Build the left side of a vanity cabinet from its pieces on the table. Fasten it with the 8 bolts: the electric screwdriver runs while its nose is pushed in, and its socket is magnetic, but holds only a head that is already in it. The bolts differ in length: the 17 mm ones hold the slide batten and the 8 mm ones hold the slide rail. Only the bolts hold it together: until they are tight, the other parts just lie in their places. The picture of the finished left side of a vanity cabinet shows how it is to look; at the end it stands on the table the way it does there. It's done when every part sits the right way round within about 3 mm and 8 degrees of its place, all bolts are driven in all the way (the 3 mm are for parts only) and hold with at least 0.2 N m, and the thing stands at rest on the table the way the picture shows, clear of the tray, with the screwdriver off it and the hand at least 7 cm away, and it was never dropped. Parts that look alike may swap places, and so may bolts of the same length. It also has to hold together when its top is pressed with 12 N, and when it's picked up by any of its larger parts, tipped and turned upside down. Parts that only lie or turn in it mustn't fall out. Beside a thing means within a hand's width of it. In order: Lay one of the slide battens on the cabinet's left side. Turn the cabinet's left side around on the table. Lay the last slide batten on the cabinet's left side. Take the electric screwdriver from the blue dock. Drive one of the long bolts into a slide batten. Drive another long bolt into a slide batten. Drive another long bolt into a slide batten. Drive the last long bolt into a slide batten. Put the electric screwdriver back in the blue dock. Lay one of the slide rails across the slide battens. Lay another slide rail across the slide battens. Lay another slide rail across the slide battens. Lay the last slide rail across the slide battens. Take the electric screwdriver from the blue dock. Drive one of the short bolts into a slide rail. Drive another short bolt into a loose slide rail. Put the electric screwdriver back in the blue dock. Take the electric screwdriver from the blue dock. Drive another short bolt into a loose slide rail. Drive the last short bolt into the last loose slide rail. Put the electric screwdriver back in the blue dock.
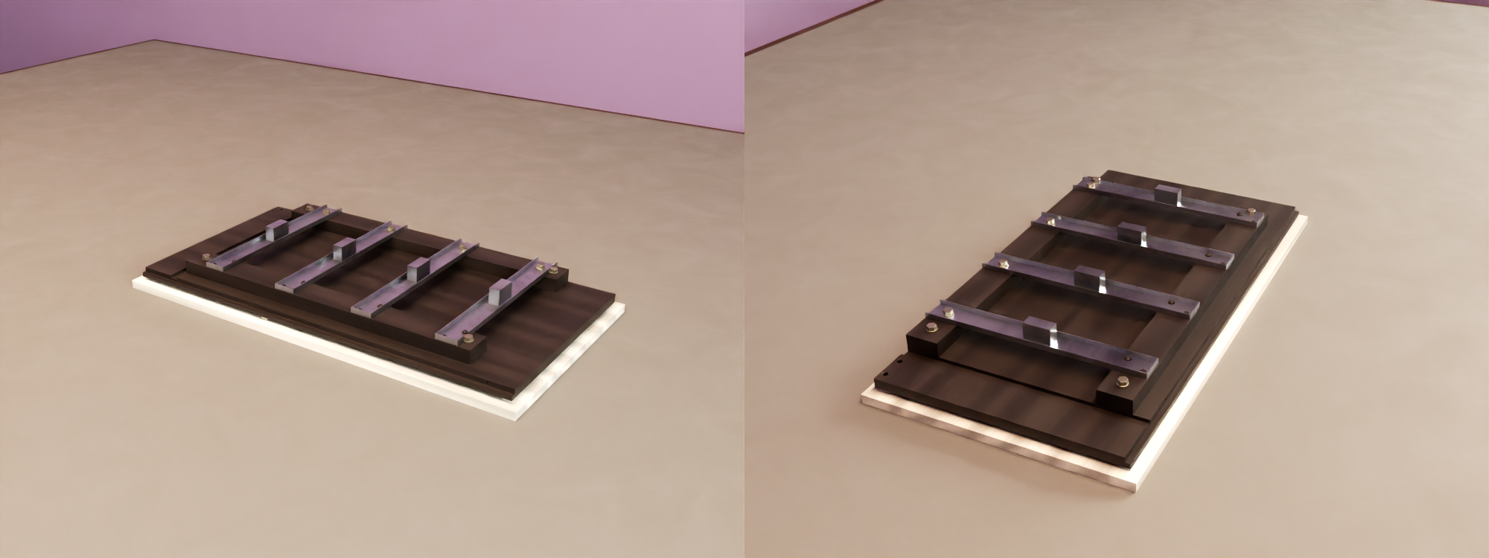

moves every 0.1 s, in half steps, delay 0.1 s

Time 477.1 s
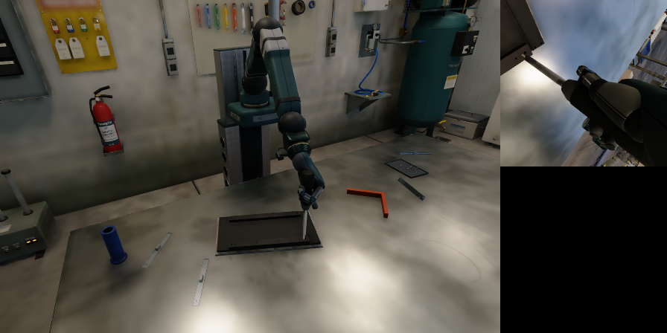C528 R527605393452551428587540471000t566596577i521538578m505534572e515506502

hold
hold
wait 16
R500496500
R503492500
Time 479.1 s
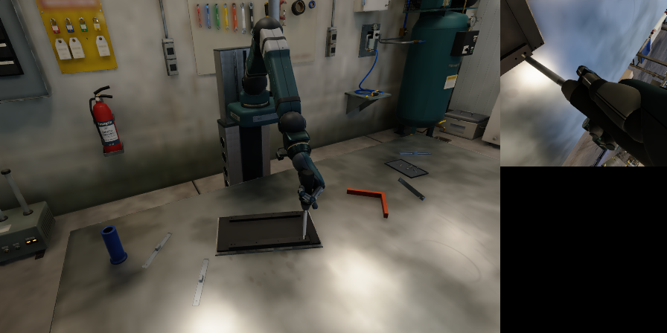C528 R527605393452551428587540471000t566596577i521538578m505534572e515506503

R506492500
R508496500
R508500500
R506502500
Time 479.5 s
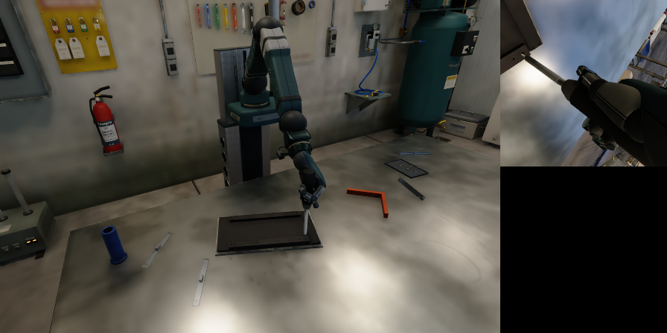C528 R528605393453551428587540472000t566596577i521538578m505534572e515506503

hold
R501500501
hold
R501502501
hold
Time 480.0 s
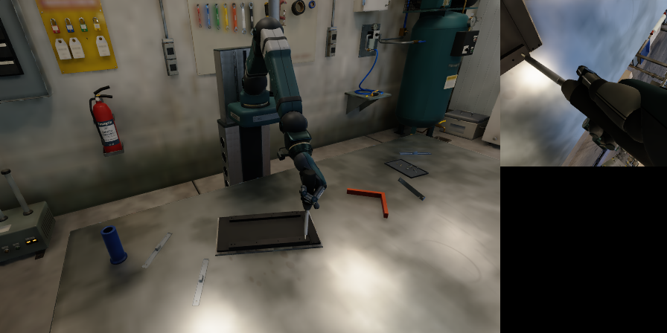C528 R528605393453551428587540472000t566596577i521538578m505534572e515506502

hold
hold
R503498500
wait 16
R501502501
R501504501
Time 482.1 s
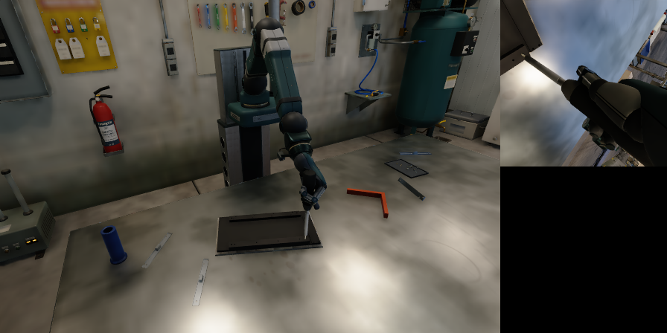C528 R528606393453551428587540472000t566596577i521538578m505534572e515507502

R501506501
R501506501
R501504501
R501502501
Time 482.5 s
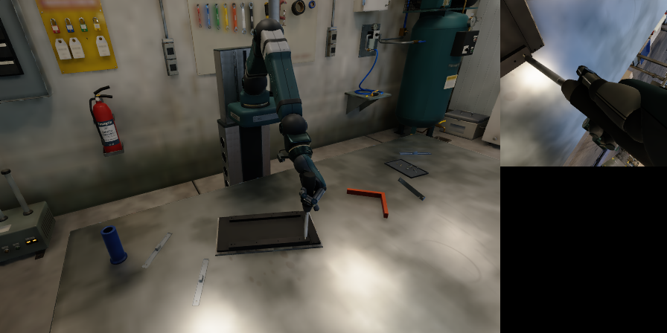C528 R528607393453551428587540471000t566596577i521538578m505534572e516507502

R501502501
R501502501
R501502501
R501502501
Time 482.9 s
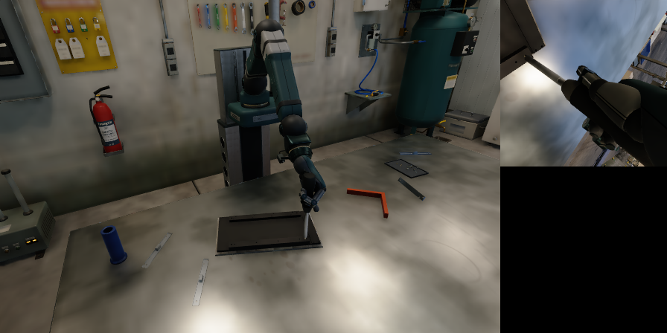C528 R528607393453551428587540471000t566596577i521537578m505534572e516508502

Ri501500492
hold
hold
Ri500500492
hold
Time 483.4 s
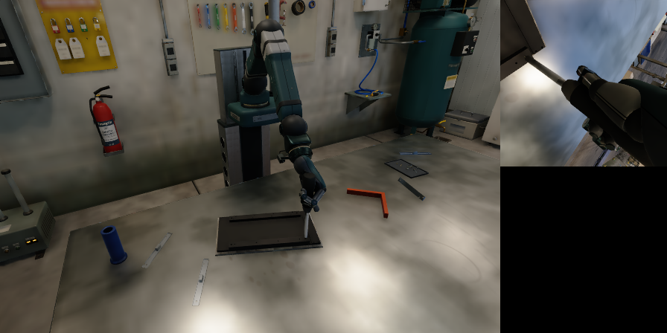C528 R528608393453551428587540471000t566596577i522537577m505534571e516508501

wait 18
R501500501
hold
R501502499
R501504499
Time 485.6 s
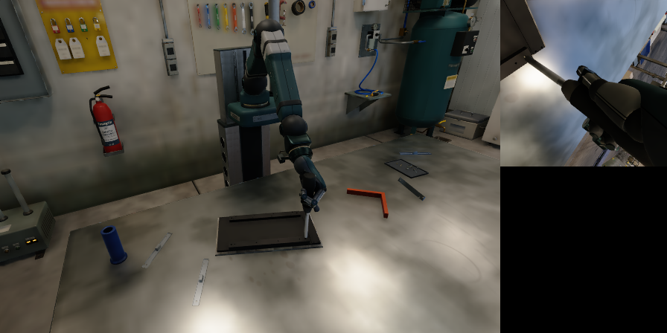C528 R529608393453551428587540471000t566596577i522537577m505534571e516508501

R501506499
R501506499
R501506499
R500506500500500500500i500500492
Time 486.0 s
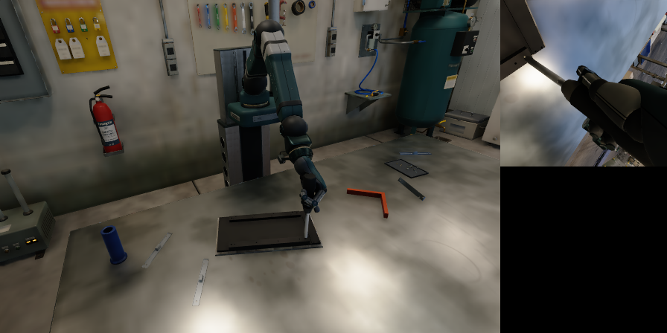C528 R529608393453551428587540472000t566596577i521537577m505534571e516508501

R500506500
R500506500
hold
hold
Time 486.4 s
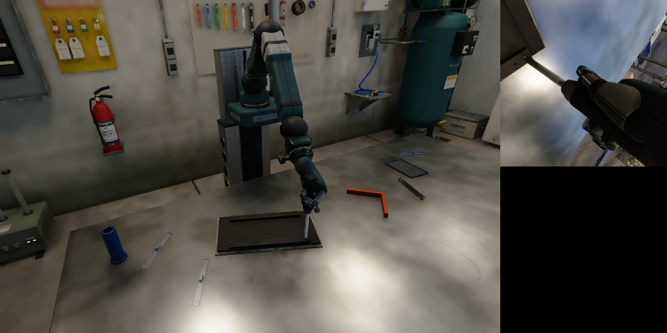C528 R529608393453551428587540472000t566596578i521537577m505534571e516509501

R499506501
hold
hold
R500506500
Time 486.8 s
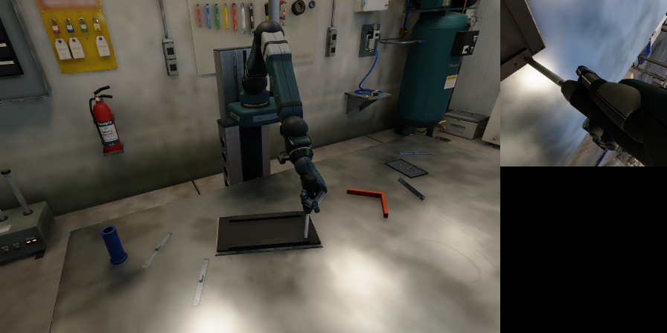C528 R529608393453551428587540472000t566596578i521537577m505534571e516509501

hold
hold
hold
R499506501
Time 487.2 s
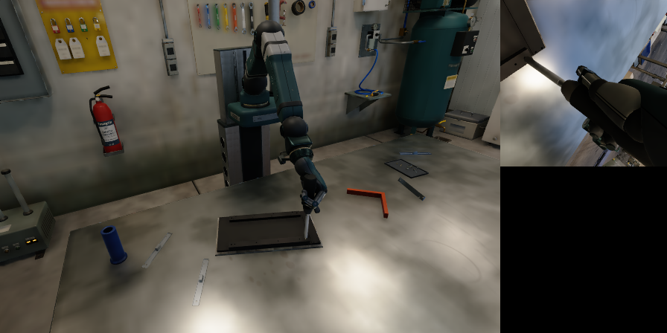C528 R529609393453551428587540472000t567596578i521537577m505534571e516509501

hold
R499508501
hold
hold
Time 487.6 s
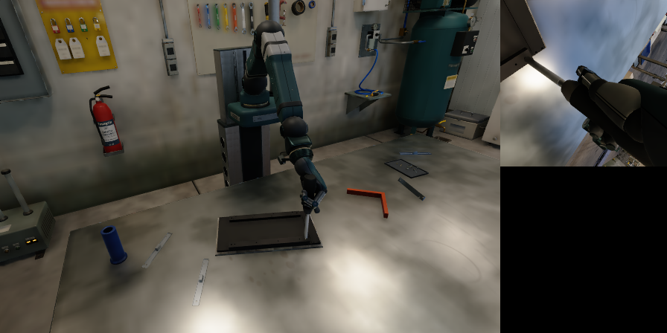C528 R529609393453551428587540472000t566596578i521537577m505534571e516509501

R500508500m500503490
hold
hold
hold
